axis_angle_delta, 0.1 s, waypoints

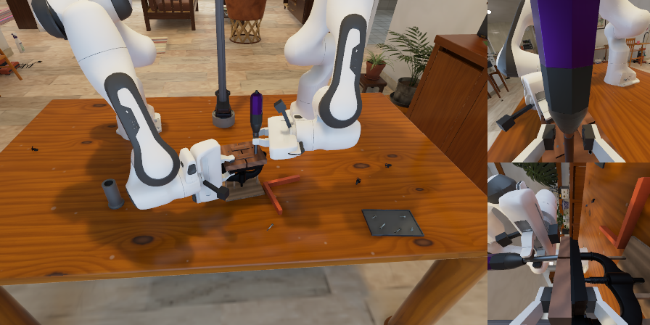R 470 16 133, -40 92 0, 0 0 -100, 34. L 431 96 205, -10 -99 -7, -99 11 -10, 30. Camera 1118 3 669, -78 6 -63, 7 100 1

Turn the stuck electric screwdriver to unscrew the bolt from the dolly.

right position: 0.1 0.0 0.1; rotation: 0.75 -0.02 -0.66 0.3; gripper: 0.0
left position: 0.1 -0.1 0.0; rotation: 0.13 0.02 -0.99 13.6
